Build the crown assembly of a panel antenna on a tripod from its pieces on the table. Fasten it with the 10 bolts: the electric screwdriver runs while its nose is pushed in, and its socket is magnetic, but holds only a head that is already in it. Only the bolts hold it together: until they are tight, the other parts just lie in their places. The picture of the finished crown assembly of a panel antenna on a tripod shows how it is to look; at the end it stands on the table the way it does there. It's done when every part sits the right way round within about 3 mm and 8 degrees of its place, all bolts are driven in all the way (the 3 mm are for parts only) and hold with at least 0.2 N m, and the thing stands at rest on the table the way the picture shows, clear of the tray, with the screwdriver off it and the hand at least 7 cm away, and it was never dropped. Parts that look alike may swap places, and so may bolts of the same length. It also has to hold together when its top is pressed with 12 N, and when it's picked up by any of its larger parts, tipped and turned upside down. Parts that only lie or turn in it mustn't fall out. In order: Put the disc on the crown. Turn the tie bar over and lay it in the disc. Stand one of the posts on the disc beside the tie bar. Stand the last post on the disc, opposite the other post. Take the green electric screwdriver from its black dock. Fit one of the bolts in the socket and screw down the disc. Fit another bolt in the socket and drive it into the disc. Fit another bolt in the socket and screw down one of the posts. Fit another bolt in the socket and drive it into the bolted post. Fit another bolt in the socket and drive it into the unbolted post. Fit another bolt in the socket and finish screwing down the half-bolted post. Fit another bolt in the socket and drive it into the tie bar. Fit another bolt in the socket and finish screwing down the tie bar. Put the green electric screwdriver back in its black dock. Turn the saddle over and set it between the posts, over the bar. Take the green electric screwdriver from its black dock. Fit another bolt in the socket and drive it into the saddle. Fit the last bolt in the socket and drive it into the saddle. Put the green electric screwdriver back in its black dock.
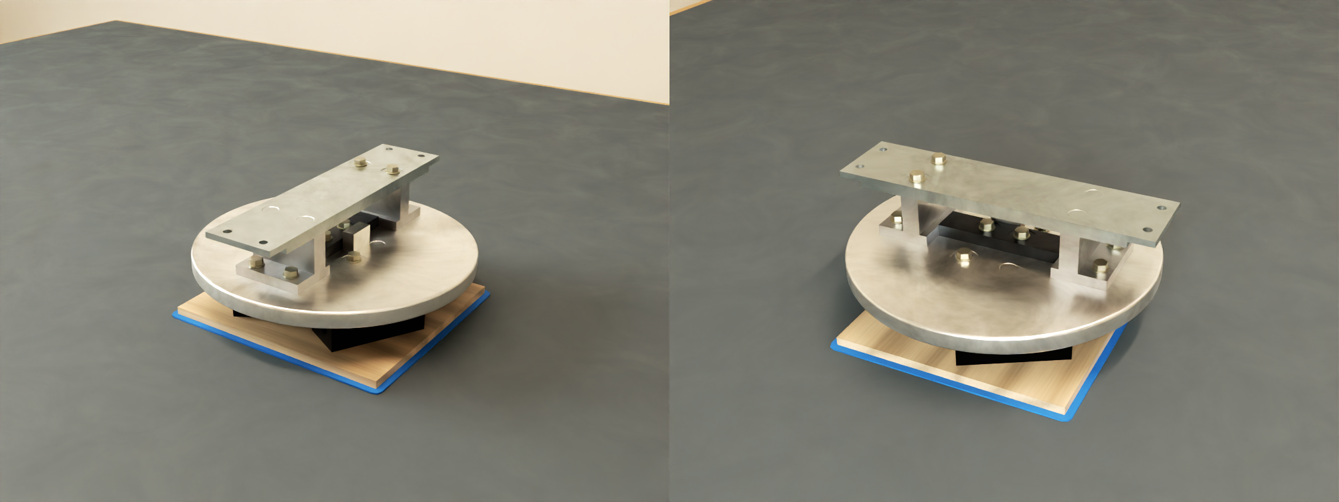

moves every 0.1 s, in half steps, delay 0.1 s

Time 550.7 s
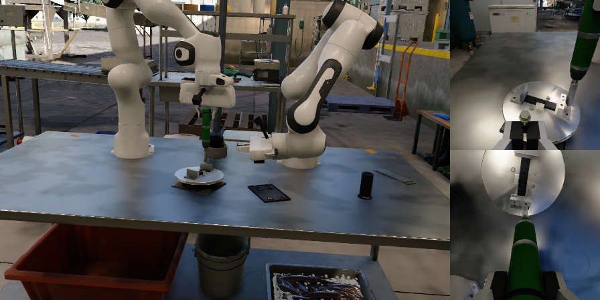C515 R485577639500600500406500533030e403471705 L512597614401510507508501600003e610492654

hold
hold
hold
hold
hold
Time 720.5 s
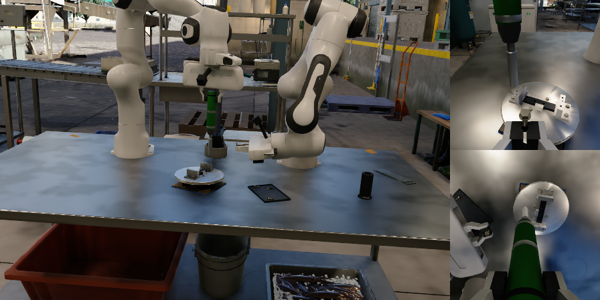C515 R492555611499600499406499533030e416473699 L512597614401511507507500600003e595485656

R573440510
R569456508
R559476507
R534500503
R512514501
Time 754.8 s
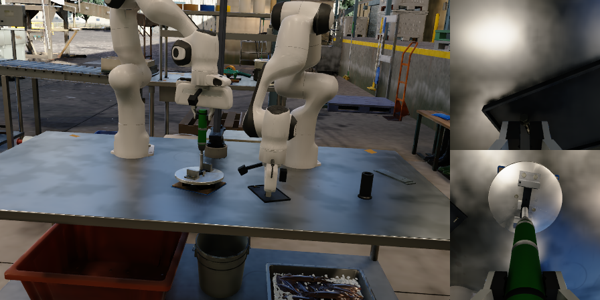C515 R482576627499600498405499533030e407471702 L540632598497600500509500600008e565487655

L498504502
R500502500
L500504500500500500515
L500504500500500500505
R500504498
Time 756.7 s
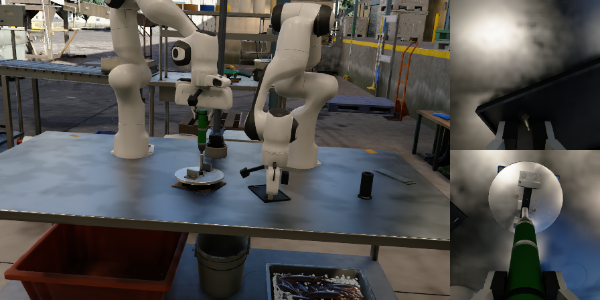C515 R482576626499600498406500533030e407471702 L542634598497600500509500600010e565489653

L500500500
R500506500
L500502502
R500506500
hold
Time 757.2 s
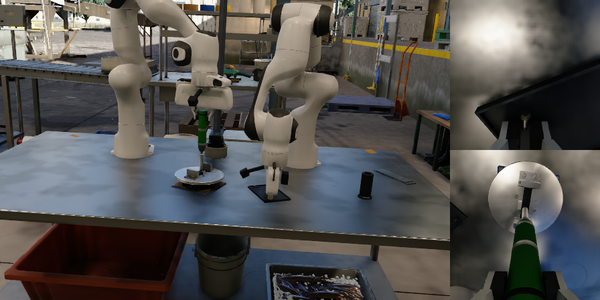C515 R482576626499600499405499533030e407471702 L542634598497600500509500600008e565489653

L500502500
R498506500
R500508500 L500502500500500500492
hold
hold
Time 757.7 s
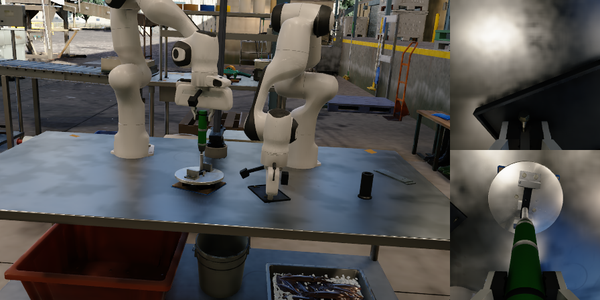C515 R482577626499600499406499533030e407471702 L542635598497600500509500600008e565489653

hold
hold
R500506500
R500508500
hold
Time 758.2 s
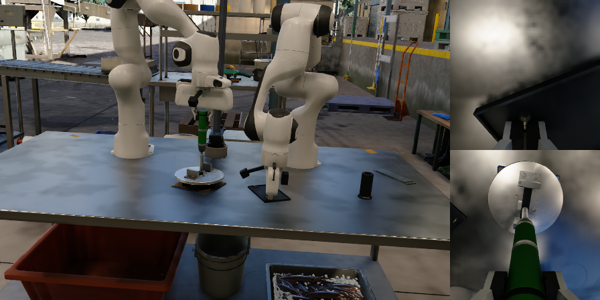C515 R483577626498600499405499533030e408472702 L542635598497600500509500600003e565489653

hold
hold
Le508502495
Le517502492
Le523502490
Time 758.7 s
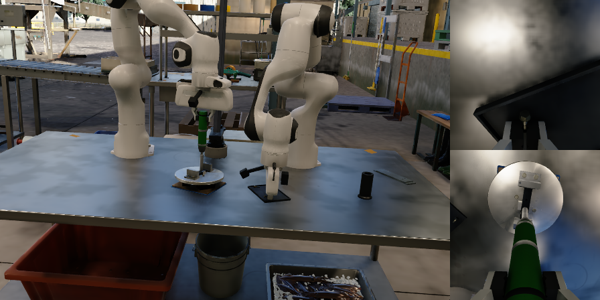C515 R483577626498600499405499533030e408472701 L542635598497600500509500600003e566489653

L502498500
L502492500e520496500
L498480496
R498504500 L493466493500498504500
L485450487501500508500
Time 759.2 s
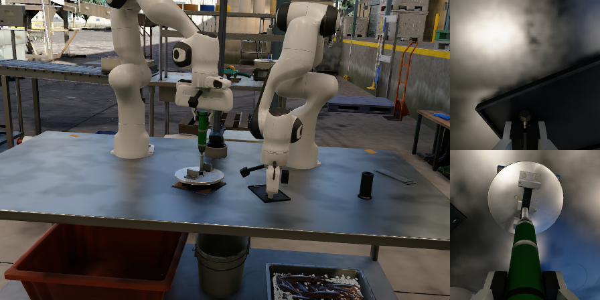C515 R483577626498600499405499533030e408472701 L542633598497600500509500600003e570488652

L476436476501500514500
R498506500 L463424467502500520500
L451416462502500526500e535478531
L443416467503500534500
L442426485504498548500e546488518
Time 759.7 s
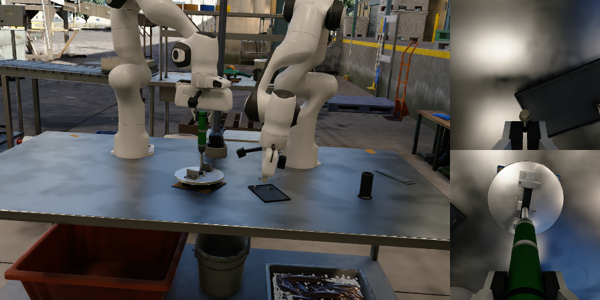C515 R482577626499600499405499533030e408472702 L534616592483599501509501600004e577482661

R500506500 L444438505507498560500
L452456526508500568500
L457470542506500574500
L465480555507500578500e595524482
L467484565509500582500
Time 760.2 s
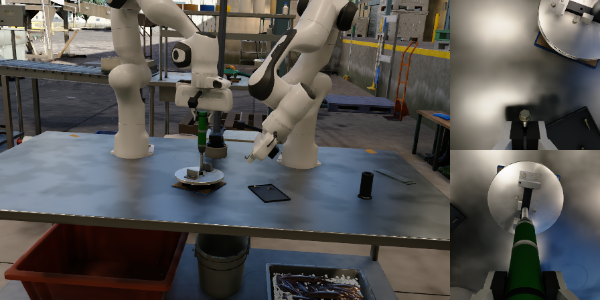C515 R482577626499600499405499533030e408472701 L521601595436577504508501600003e591480663

R498504500 L468486567509500580500
L471486563508500574500
L476486552507500560500
R500506500 L485490539506500544500
L492494525504500526500
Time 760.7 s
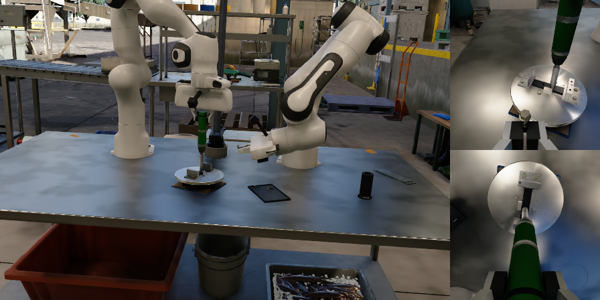C515 R482578626499600499405500533030e408472702 L513597611403523507507501600003e620496655

R498506500 L497498512503500512500
R498506500
hold
R500506500
hold
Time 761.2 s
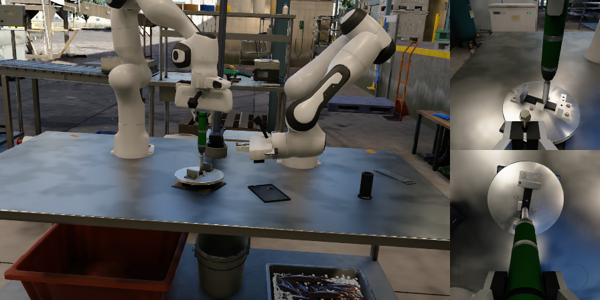C515 R482578626499600499405499533030e408472701 L512596614401511507507500600003e625501653

R500506500
hold
R500506498
R498508498
hold
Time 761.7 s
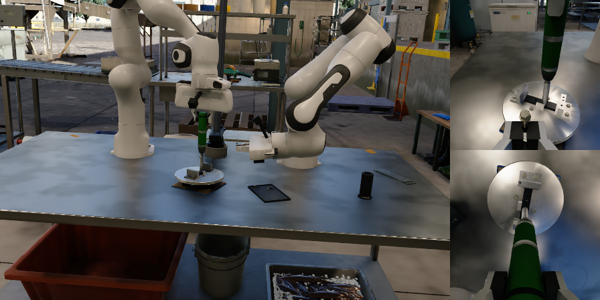C515 R482578626499600499405499532030e408472701 L512596614401511507507500600003e625501653

hold
hold
hold
hold
hold
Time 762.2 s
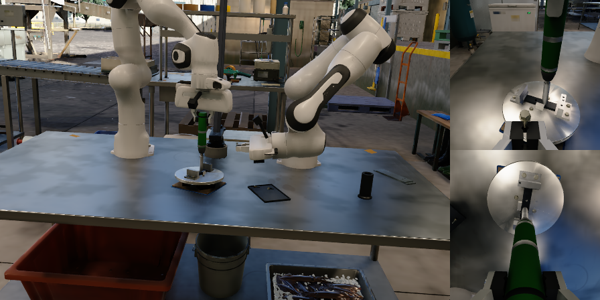C515 R482578626499600499405499533030e409472701 L512597614401511507507500600003e625501653

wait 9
Le494496499
Le464472499
Le432452502
L498500502e418448503
Le418456505
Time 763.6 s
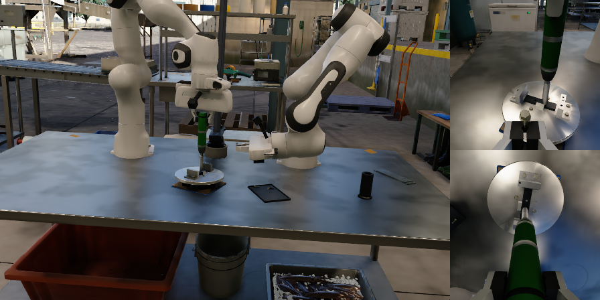C515 R482578626499600499405499533030e409472701 L512597614401511507507500600003e617496654

L500500500e422462507
Le426470508
Le432476508
Le438482507
Le444486507
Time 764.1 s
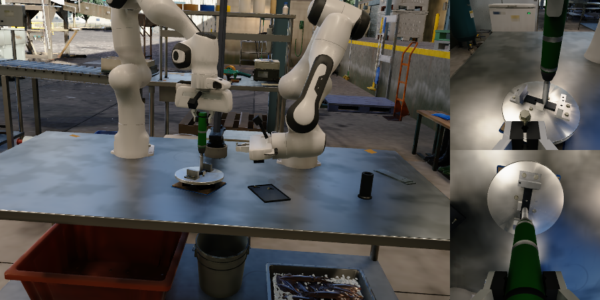C515 R482578626499600499405499533030e409472701 L512597614401511507507500600003e598486656

Le454490506
hold
hold
L500500500
hold
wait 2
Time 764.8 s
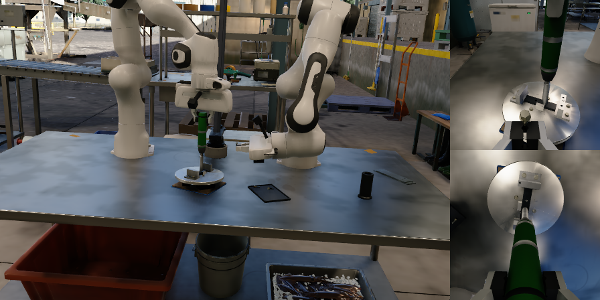C515 R482578626499600499406499533030e409472701 L512596614401511507507500600003e589484657

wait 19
R498506500498500500500
hold
hold
hold
hold
hold
hold
hold
hold
hold
hold
hold
hold
hold
hold
hold
hold
hold
hold
R500504500
R498494500
R500480498
R506462495
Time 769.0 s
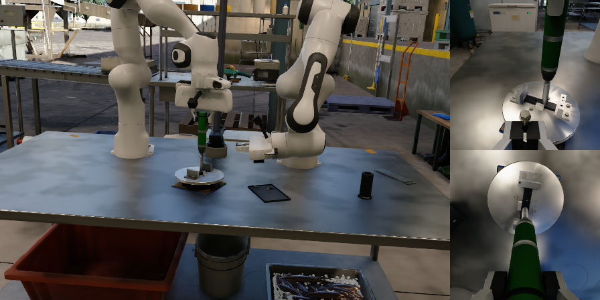C515 R482577627499600499405500533030e408471702 L512596614401511507507500600003e589484657

R517438492
R533422485
R546416478
R562416473
R569420468
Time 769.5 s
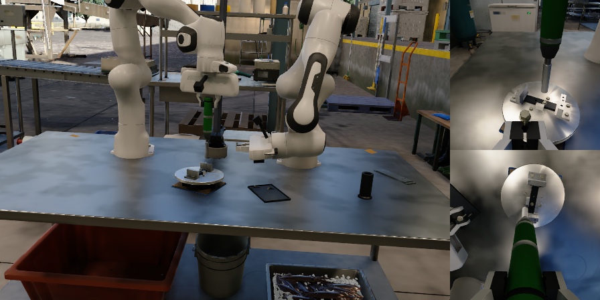C515 R488562624499600498406499533030e407471702 L512596614401511507507500600003e589484657

R573424464
R573428464
R571444466
R562466473
R537496485
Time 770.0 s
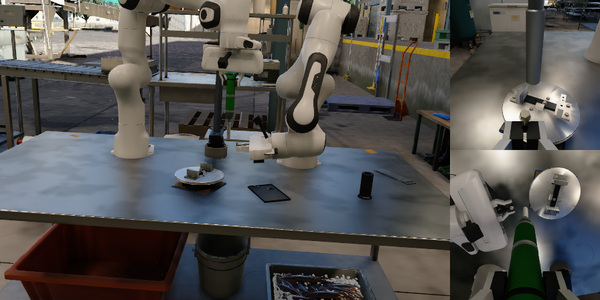C515 R507543615499600499405499533030e423474699 L512596614401511507507500600003e589484657

R516514495
R502516498
R500508500
hold
hold
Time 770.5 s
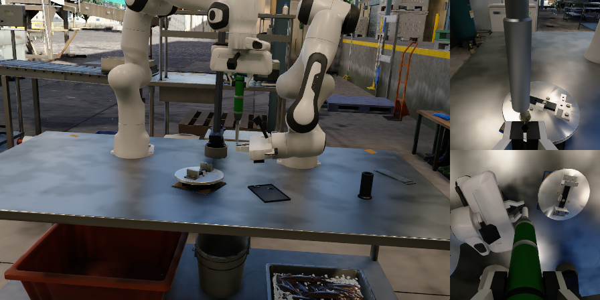C515 R512545613499600498405499533030e428476697 L512596614401511507507500600003e589484657

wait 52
R500498502
R502498502
R504500502
R502504502
R500506502
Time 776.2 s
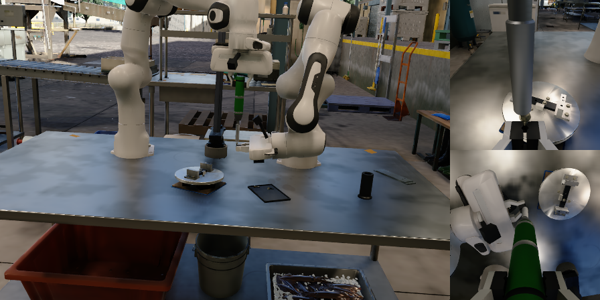C515 R513545613499600498405500533030e428476697 L512596614401511507507500600003e589484657

R498504502
R498504502
R500506500
R500508500
R500510500
